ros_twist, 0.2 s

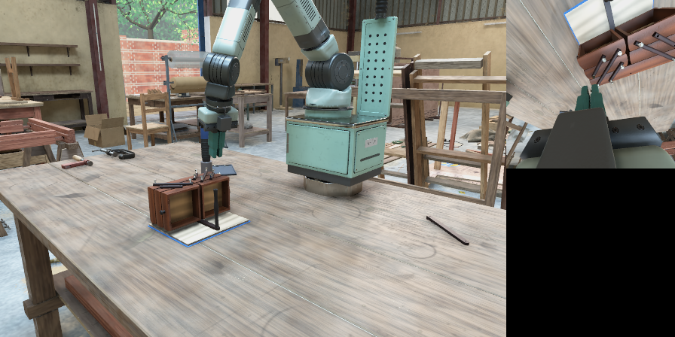R 412 -107 175, -6 -23 -97, 98 -22 -1, 6. Camera 1030 668 389, -68 -69 -26, -71 70 -1

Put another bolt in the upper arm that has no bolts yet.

twist: {linear: {x: 0.204, y: 0.069, z: 0.017}, angular: {x: -0.46, y: 0.12, z: -0.41}}
gripper: {position: 0.005}
